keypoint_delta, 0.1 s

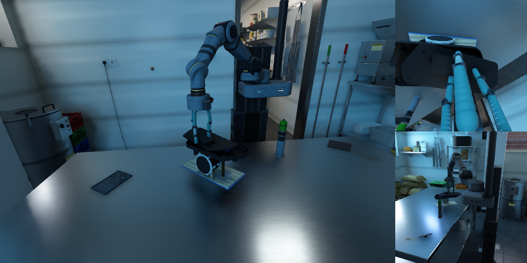R -6 353 810, 0 100 0, -100 0 -8, 65. Base. Camera 512, -2 37 93, 100 5 0

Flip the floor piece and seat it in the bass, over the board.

R500505500488500499512500501 B500500500
